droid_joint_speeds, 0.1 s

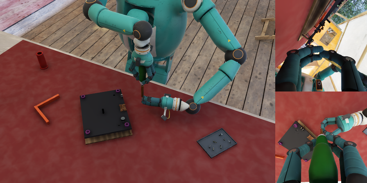R joints 103 4 -65 60 85 -96 -14, 434 166 218, -1 0 -100, -1 100 0, 19, tips 0 -18 145, 12 20 146, -12 15 146. L joints 33 61 -56 85 1 52 -95, 434 168 89, 26 -97 -1, 57 15 80, 0, tips 0 4 129, 12 -3 130, -12 -4 130. Torso joints 475. Base. Camera 1147 494 918, -64 -31 -70, -44 90 1

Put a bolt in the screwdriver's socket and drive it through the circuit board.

[-0.02, 0.00, 0.02, -0.07, 0.02, 0.05, -2.02, 0.97, 0.000, 0.000, 0.000, 0.000, 0.000, 0.000, 0.000, 0.000, 0.000, 0.00, 0.00, 0.00, 0.00, 0.00, 0.00, 0.00, 1.00, 0.000, 0.000, 0.000, 0.000, 0.000, 0.000, 0.000, 0.000, 0.000, 0.001, 0.000, 0.000, 0.00]
